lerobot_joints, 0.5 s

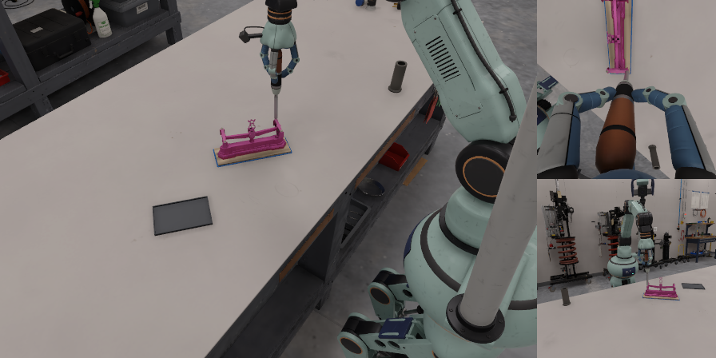R joints 14 32 74 6 66 51, 556 -120 233, -1 6 -100, 39 -92 -6, 22, tips 0 -25 144, 15 7 142, -14 7 142. Torso joints 253. Base. Camera -14 659 836, 42 -54 -73, -79 -61 -1
{"j1.pos": 13.6, "j2.pos": 32.1, "j3.pos": 74.1, "j4.pos": 5.8, "j5.pos": 66.3, "j6.pos": 51.4, "grip.pos": 16, "thumb_x.pos": 0.0, "thumb_y.pos": -24.8, "thumb_z.pos": 144.2, "index_x.pos": 14.8, "index_y.pos": 7.5, "index_z.pos": 142.2, "middle_x.pos": -14.5, "middle_y.pos": 6.8, "middle_z.pos": 141.7, "t1.pos": 253.0, "forward.pos": 0.0, "left.pos": 0.0, "turn_left.pos": 0.0}

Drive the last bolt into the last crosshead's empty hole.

{"j1.pos": 13.6, "j2.pos": 32.0, "j3.pos": 73.9, "j4.pos": 5.9, "j5.pos": 66.6, "j6.pos": 51.4, "grip.pos": 5, "thumb_x.pos": 0.0, "thumb_y.pos": 3.3, "thumb_z.pos": 128.2, "index_x.pos": -4.1, "index_y.pos": -8.6, "index_z.pos": 127.2, "middle_x.pos": 4.7, "middle_y.pos": -10.9, "middle_z.pos": 125.7, "t1.pos": 253.1, "forward.pos": 0.1, "left.pos": 0.0, "turn_left.pos": 0.0}
